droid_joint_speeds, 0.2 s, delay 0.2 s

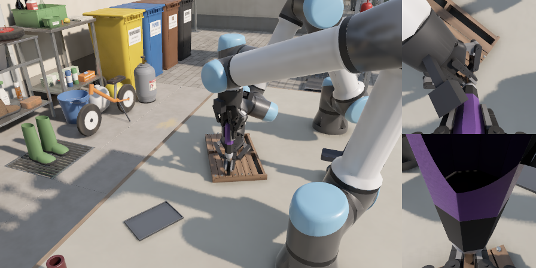R joints 32 29 126 180 45 -57, 356 122 828, -13 76 -64, 99 16 -1, 10. L joints 25 -10 122 112 90 88, 356 133 957, 0 0 -100, -89 46 0, 27. Camera 72 1046 1454, 34 -82 -47, -93 -38 -2

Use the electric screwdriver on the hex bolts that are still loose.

[0.00, 0.00, 0.00, 0.00, 0.00, 0.00, 1.00, 0.00, 0.00, 0.00, 0.00, 0.00, 0.00, 0.80]
